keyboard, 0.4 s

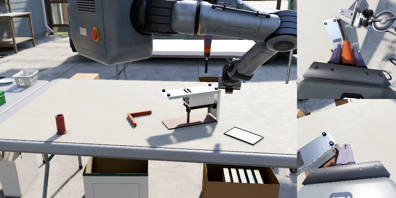R 367 452 1304, 20 56 80, 97 0 -24, 2. L 253 226 1281, -1 100 0, -14 0 -99, 35. Base. Camera 642, -1 36 93, 100 2 0

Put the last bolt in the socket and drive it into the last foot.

R> a38 r16 s10 i6 q19 x2 L> d1 f6 x10
